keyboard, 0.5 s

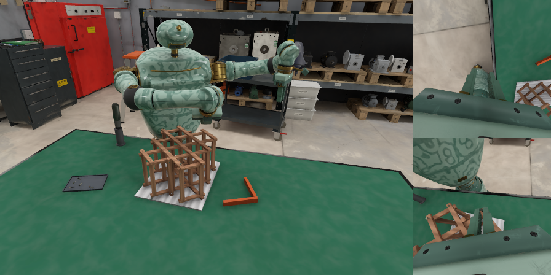R -2 406 917, -8 71 70, 99 0 12, 6. L 354 354 1079, 0 100 0, -56 0 -83, 26. Base. Camera 628, 1 47 88, 100 -2 0

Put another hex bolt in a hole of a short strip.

R> f7 w2 x6
